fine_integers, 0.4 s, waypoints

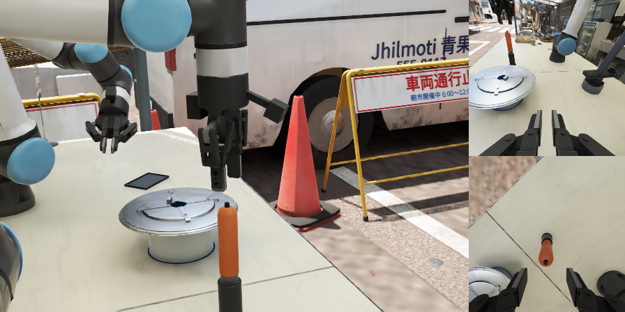R 451 -327 279, 0 0 -100, -64 -76 0, 56. L 330 242 188, -24 -87 -42, -97 22 9, 14. Camera 213 -1107 557, 29 91 -30, 95 -32 -4
45099,-32653,27903,-29497,10775,16,5573,32990,24172,18761,13482,-15991,7560,1399

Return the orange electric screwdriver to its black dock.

done
